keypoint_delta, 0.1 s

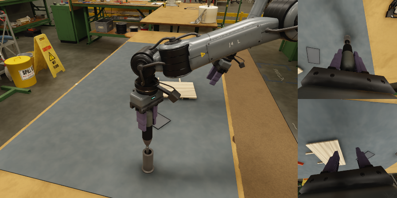R 326 464 911, -37 93 0, -1 0 -100, 52. L -3 405 487, 1 100 -1, -69 0 -72, 34. Base. Camera 626, 0 54 84, 100 -1 0

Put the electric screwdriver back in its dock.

R500500500 L499528500507500507493500493 B500500500
